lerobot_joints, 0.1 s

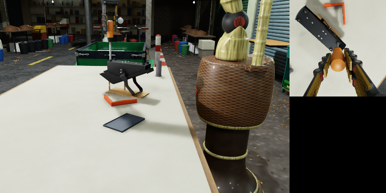R joints -2 18 16 79 -1 63 68, 677 16 351, 5 -2 -100, 91 41 3, 36. Torso joints 215. Base. Camera 457 1288 400, 3 -95 -31, -100 -3 1
{"j1.pos": -1.8, "j2.pos": 18.2, "j3.pos": 16.1, "j4.pos": 79.3, "j5.pos": -1.2, "j6.pos": 63.4, "j7.pos": 68.3, "grip.pos": 27, "t1.pos": 214.6, "forward.pos": 0.0, "left.pos": 0.0, "turn_left.pos": 0.0}

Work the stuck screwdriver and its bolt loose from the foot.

{"j1.pos": -1.7, "j2.pos": 18.0, "j3.pos": 16.0, "j4.pos": 79.4, "j5.pos": -1.0, "j6.pos": 63.3, "j7.pos": 68.1, "grip.pos": 15, "t1.pos": 214.8, "forward.pos": 0.0, "left.pos": -0.1, "turn_left.pos": 0.0}
